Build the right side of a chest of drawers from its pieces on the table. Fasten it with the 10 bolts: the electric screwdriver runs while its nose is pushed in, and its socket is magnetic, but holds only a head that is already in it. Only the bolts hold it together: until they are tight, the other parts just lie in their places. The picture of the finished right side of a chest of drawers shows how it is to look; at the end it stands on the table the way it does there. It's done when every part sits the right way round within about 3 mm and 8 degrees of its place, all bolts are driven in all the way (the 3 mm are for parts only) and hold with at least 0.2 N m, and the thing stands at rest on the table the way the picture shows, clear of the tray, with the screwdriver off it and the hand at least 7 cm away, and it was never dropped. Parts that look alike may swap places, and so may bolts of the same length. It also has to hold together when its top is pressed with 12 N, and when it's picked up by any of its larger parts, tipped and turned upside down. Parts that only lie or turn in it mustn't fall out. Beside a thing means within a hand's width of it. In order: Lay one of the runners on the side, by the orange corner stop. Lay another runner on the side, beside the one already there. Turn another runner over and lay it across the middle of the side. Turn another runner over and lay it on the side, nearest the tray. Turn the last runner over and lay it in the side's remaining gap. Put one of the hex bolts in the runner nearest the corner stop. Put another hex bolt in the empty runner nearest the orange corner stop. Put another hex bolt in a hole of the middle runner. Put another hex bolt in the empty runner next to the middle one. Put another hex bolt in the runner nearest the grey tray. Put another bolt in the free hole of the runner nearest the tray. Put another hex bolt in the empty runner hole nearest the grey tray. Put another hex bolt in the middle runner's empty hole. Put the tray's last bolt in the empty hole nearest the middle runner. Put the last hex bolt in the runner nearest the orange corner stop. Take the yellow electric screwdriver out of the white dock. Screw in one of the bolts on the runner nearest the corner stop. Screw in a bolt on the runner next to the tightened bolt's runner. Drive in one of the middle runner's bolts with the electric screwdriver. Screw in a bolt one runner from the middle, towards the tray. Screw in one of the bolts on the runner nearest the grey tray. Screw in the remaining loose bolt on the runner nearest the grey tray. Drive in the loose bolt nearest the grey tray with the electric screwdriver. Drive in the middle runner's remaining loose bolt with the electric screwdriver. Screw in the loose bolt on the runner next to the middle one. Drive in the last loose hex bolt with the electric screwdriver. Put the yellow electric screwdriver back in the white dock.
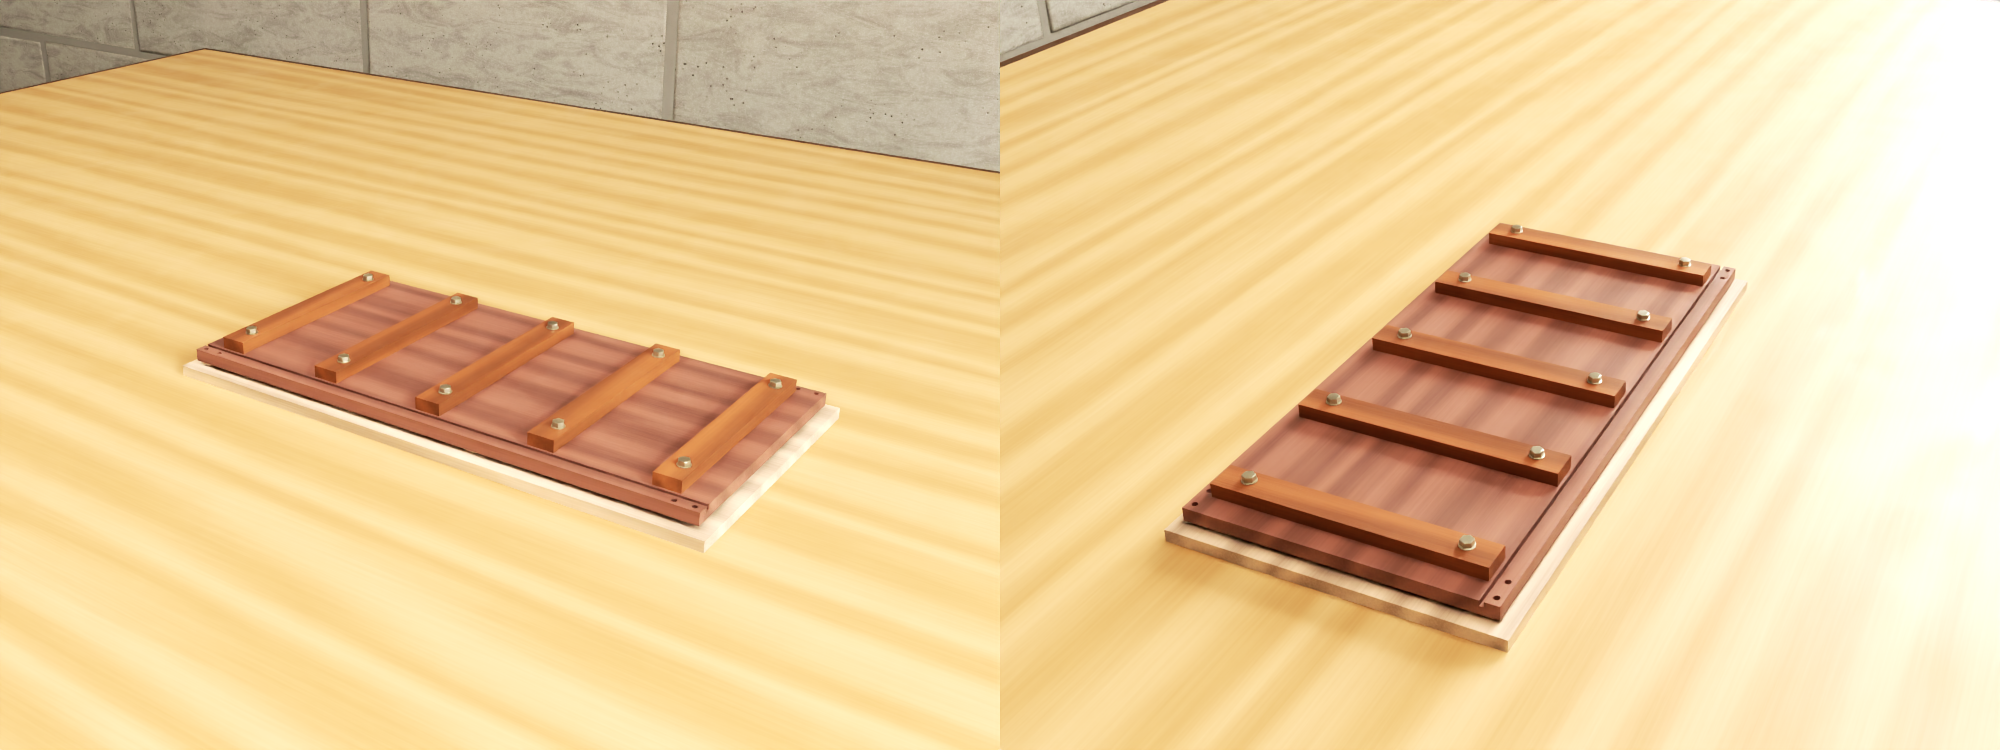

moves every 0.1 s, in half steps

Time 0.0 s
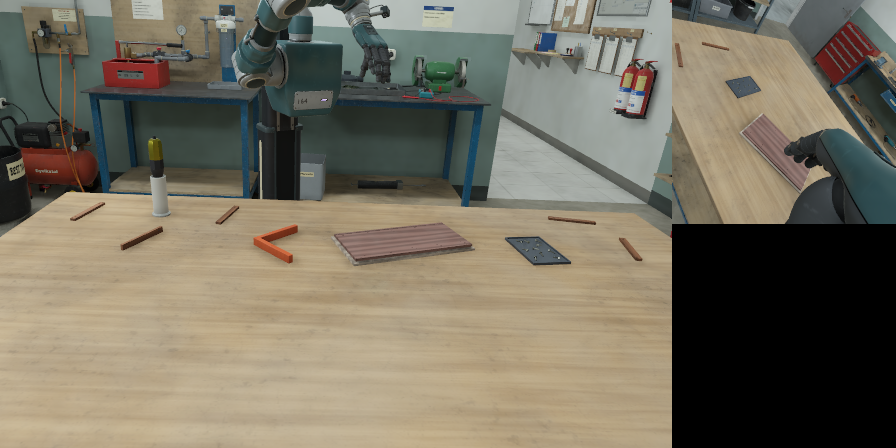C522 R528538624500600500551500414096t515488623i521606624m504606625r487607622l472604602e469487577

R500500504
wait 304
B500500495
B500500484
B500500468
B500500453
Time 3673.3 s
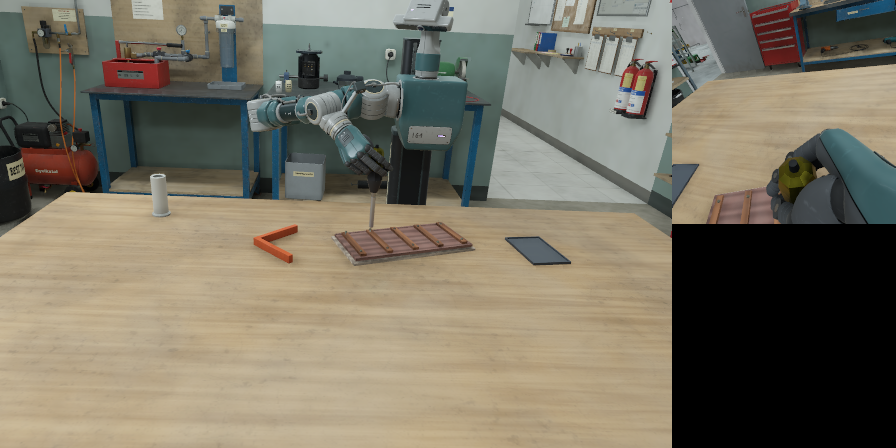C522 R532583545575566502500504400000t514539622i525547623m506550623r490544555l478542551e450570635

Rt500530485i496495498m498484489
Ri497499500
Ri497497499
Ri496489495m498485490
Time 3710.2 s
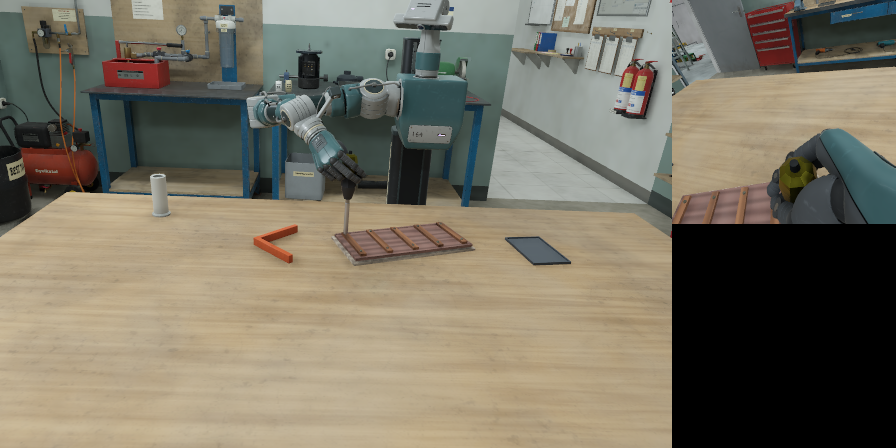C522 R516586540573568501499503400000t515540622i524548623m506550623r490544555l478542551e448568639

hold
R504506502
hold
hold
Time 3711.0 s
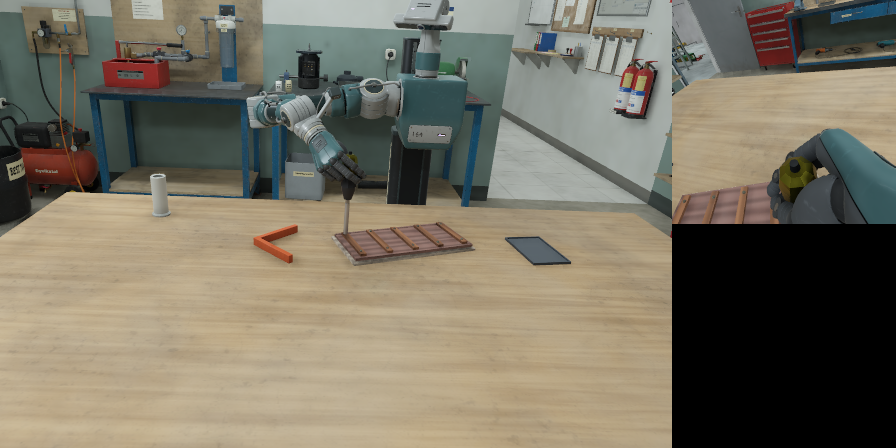C522 R516587540573568501499503400000t515540621i524548623m506550623r490544555l478542551e448568639

R504506502
R504506502
hold
hold
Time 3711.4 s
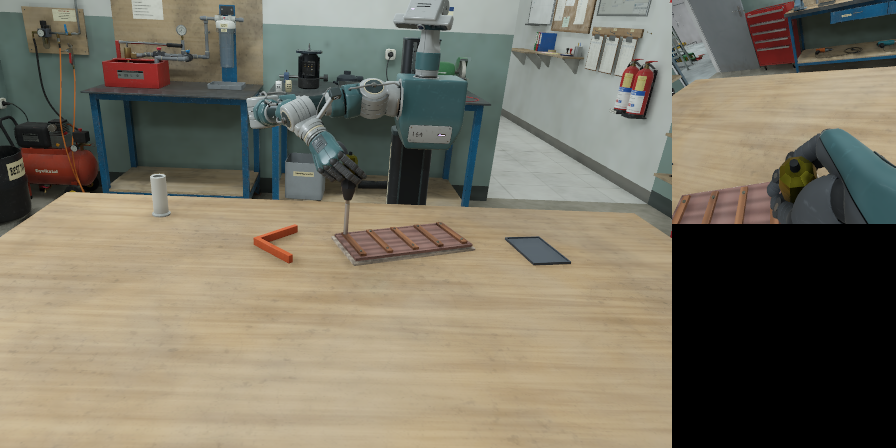C522 R516587540573568501499503400000t515540622i524548623m506550623r490544555l478542551e449568638

hold
hold
hold
hold
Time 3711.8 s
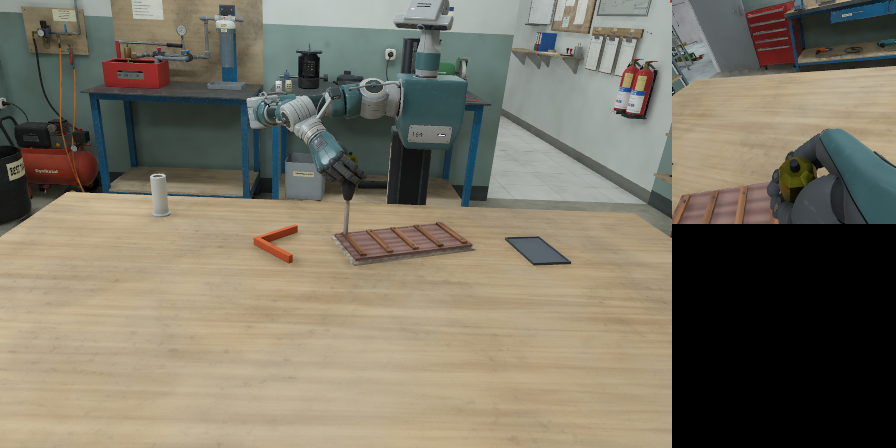C522 R516587540573568502500503400000t515540622i524548623m506550623r490544555l478542551e449569638

R502506504
hold
hold
hold
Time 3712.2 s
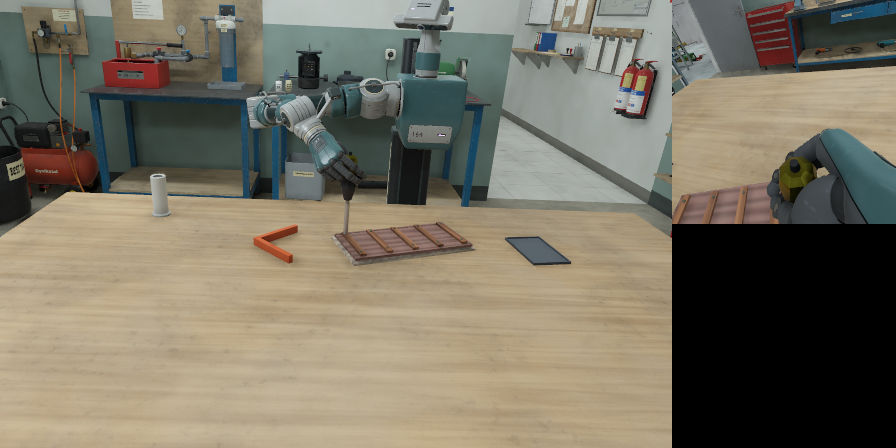C522 R516587540573568502500503400000t515540622i524548623m506550623r490544555l478542551e449568639

hold
R504504502
R506496502500500502500
R514494503501500508500
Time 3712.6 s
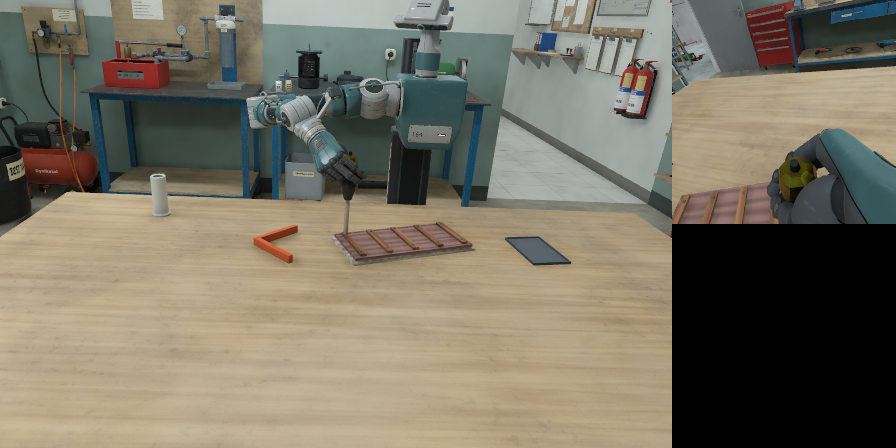C522 R516586540573568501499503400000t515540621i524548623m506550623r490544555l478542551e449568638

R526498504501500516500
R536502504502500524500
R542504501500500528500
R542506499500500528500
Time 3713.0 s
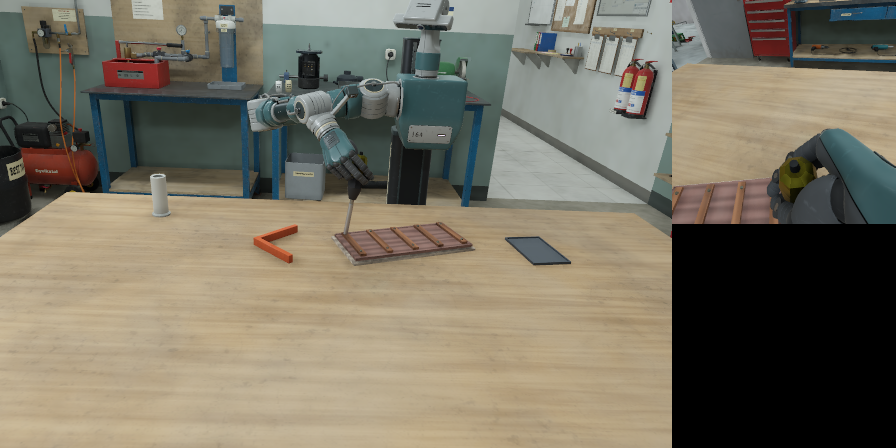C522 R522587540563578502499503400000t515540621i524548623m506550623r490544555l478542551e450570633

R540506501500500528500
R540508501500500528500
R538510501500500528500
R536506502500500528500
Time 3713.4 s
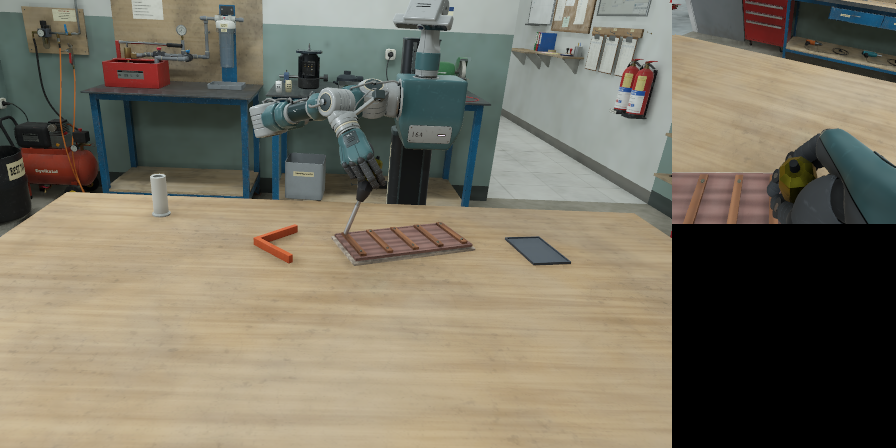C522 R528590540547588502499503400000t515540621i524548623m506550623r490544555l478542551e454572623

R532496502500500524500
R520476503499500514500
R496452502500500496500
R472434504501500480500
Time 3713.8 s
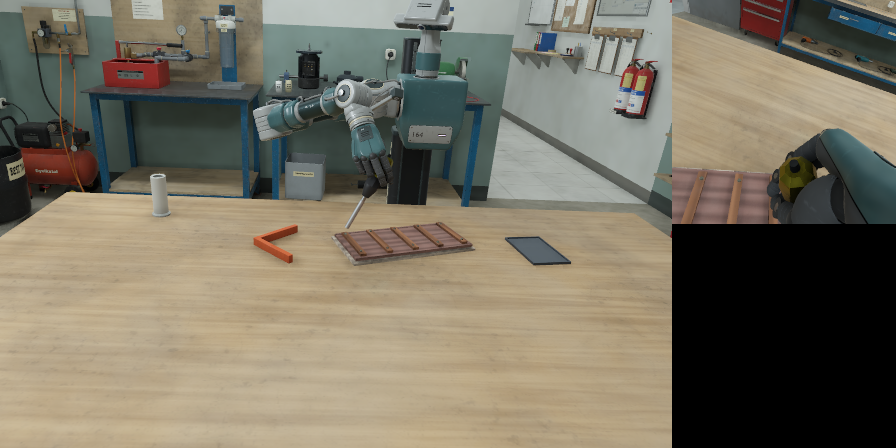C522 R532587540539592502498503400000t515540621i524548623m506550623r490544555l478542551e457571617

R452428503500500466500
R446432504499500460500
R444440502499500458500
R450452501499500460500
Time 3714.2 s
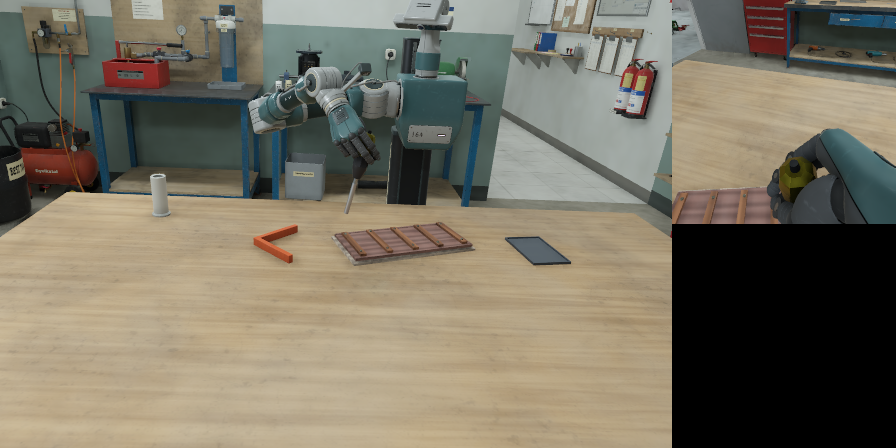C522 R522573540561579502499503400000t515540621i524548623m506550623r490544555l478542551e452568627

R460468501500500468500
R474482500499500478500
R488490501
hold
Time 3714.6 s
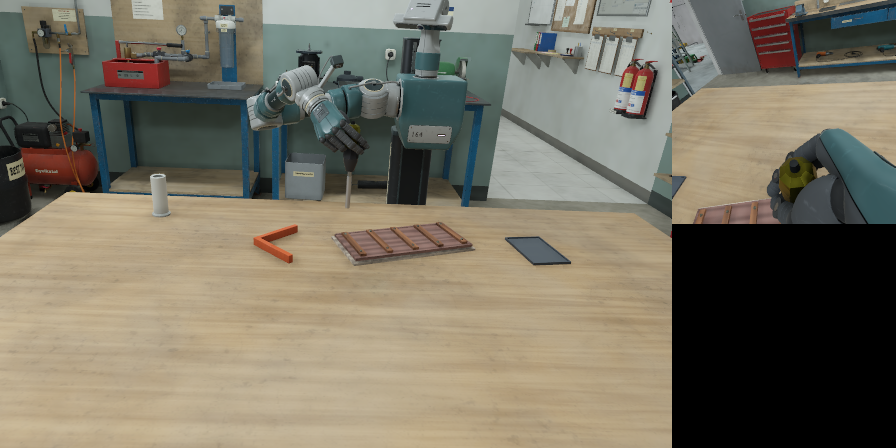C522 R516569540573568502500503400000t515540621i524548623m506550623r490544555l478542551e450568633

hold
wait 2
Ri496490495
hold
Ri497489495
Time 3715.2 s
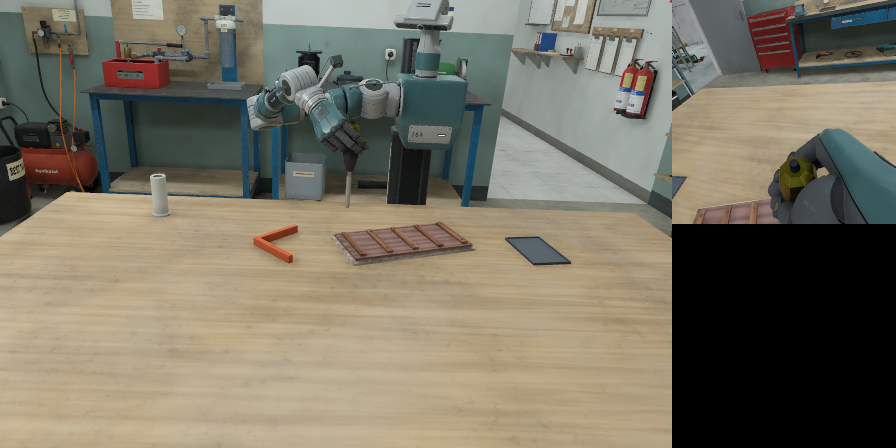C522 R516569540573568502500503400000t515540621i522549623m506550623r490544555l478542551e450568633

Rt500528486i497485493
Ri497486493
Ri496493497
Ri497492496
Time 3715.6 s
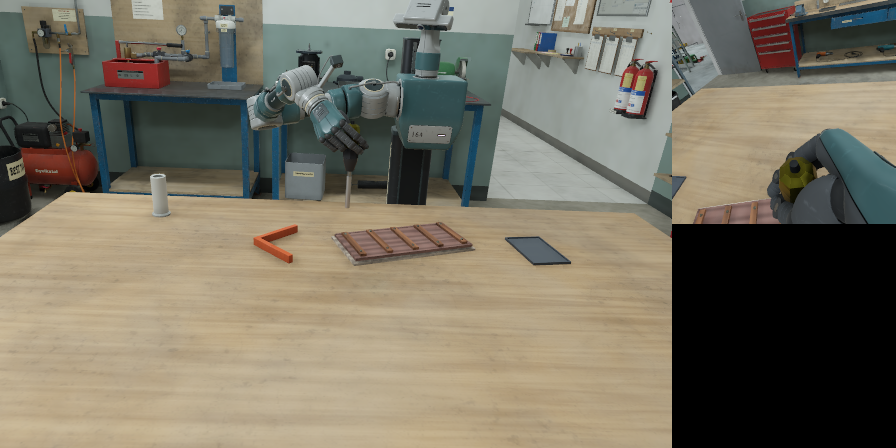C522 R516569540573568502500503400000t515540622i523548623m506550623r490544555l478542551e450568633

Ri497489494
Ri497487494
Ri497491496
Ri497490495
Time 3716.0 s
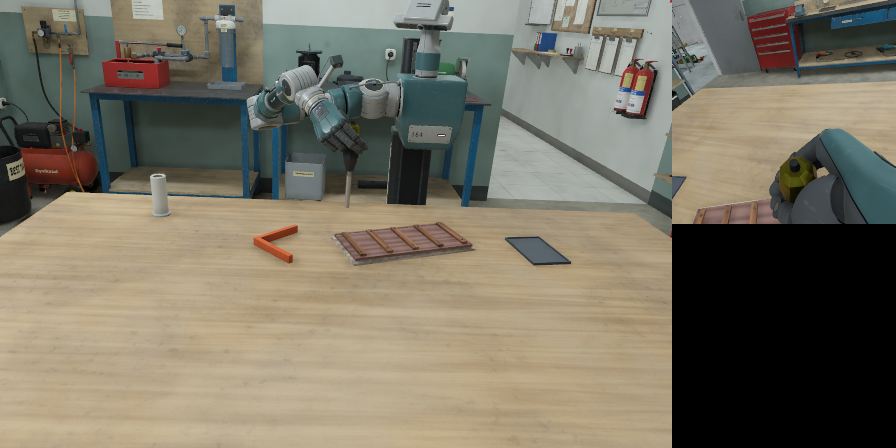C522 R516569540573568502500503400000t515540622i522549623m506550623r490544555l478542551e450568633

Ri498484492
Ri497488494
hold
Ri497487493
Ri498485492
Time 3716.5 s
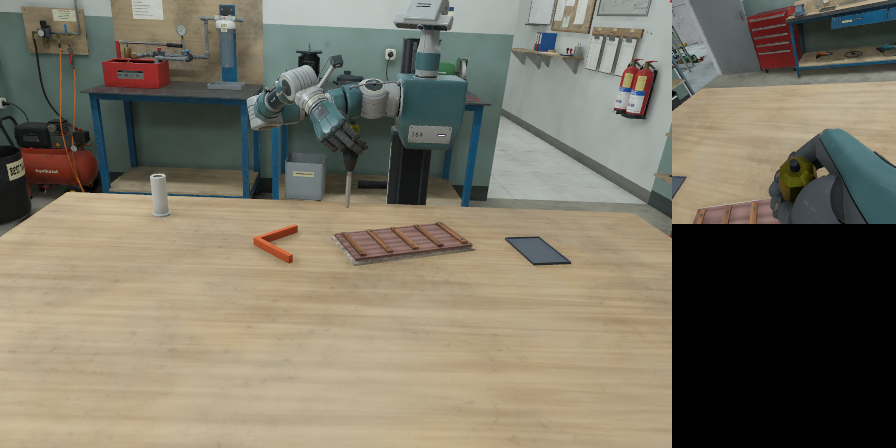C522 R516569540573568502500503400000t515540622i523548623m506550623r490544555l478542551e450568633

Ri497486493
Ri497491496
Ri497490496
Ri497491496
Ri497487494
Rt499529486i497484492
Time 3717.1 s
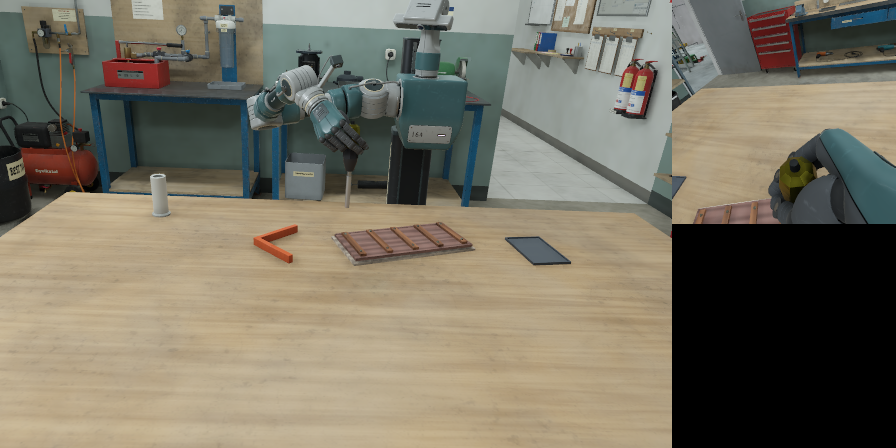C522 R516569540573568502500503400000t515540622i523549623m506550623r490544555l478542551e450568633

Ri497488494
Ri497491496
Rt500529485i497494498m498484489
Ri497498499
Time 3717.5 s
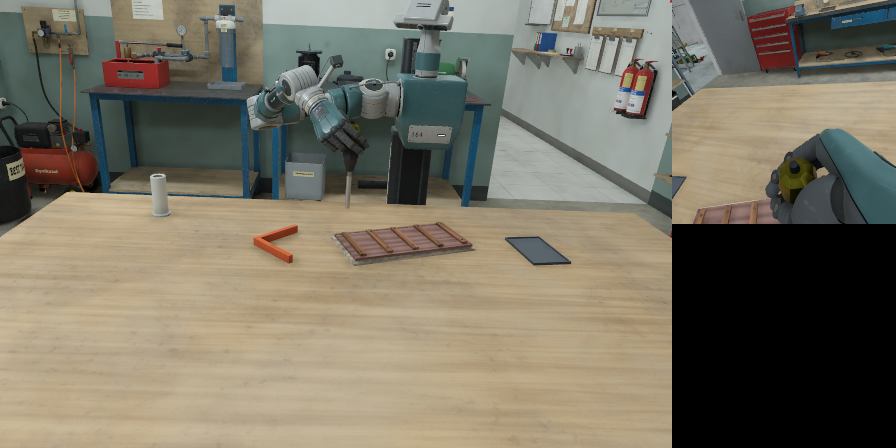C522 R516569540573568502500503400000t515540622i525548623m506550623r490544555l478542551e450568633

Ri496493497
Ri496490495
Ri496488494
Ri497487494
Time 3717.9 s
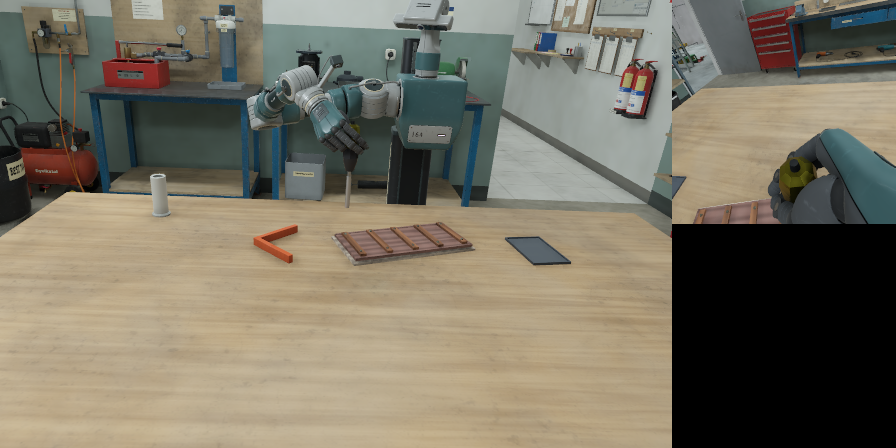C522 R516569540573568502500503400000t515540621i522549623m506550623r490544555l478542551e450568633

Ri497486493
Ri498483491
Ri497484492
Ri497487494
Ri497489495
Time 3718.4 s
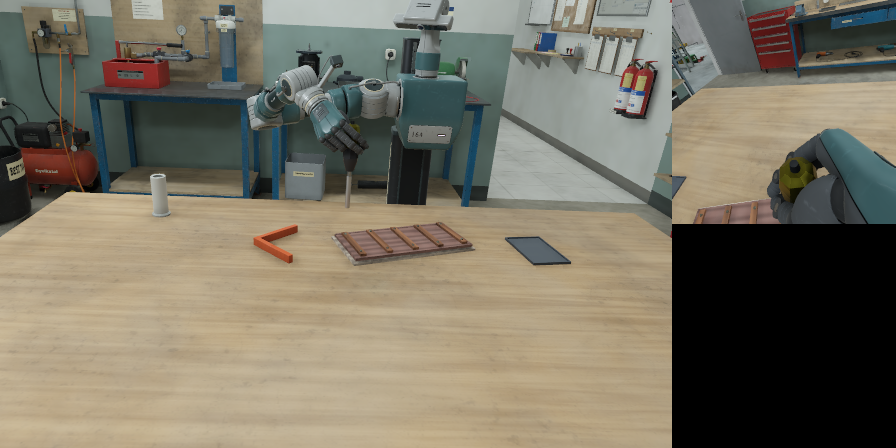C522 R516569540573568502500503400000t515540622i523548623m506550623r490544555l478542551e450568633

Ri497491496
Ri497488494
Rt499529486i497484492
Ri497487493
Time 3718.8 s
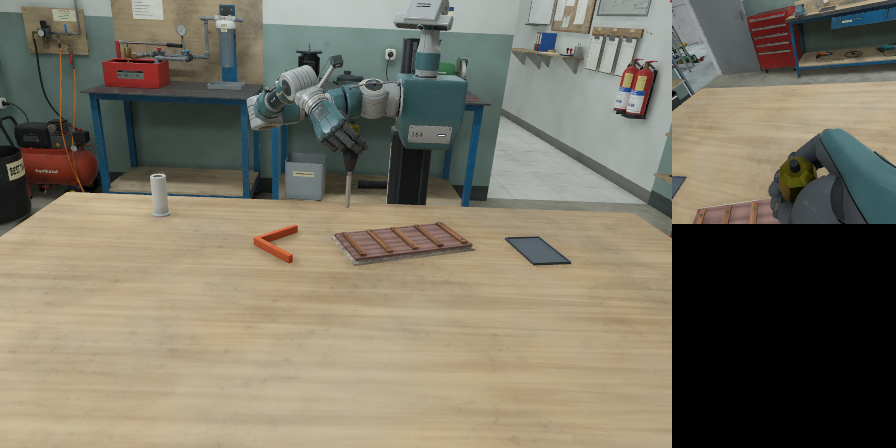C522 R516569540573568502500503400000t515540622i523548623m506550623r490544555l478542551e450568633

Ri497486493
Rt499529485i497491496
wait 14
Ri497490495
hold
hold
Ri497493497
Ri497494498
hold
Rt500529485i496492496
